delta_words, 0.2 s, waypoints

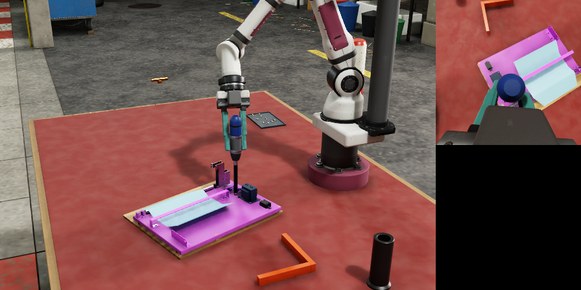R 37 536 1280, 4 88 -47, -100 0 -9, 29. Camera 1456, -1 38 92, 100 2 0

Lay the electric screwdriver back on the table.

R up 1 tipaway 0 close 29
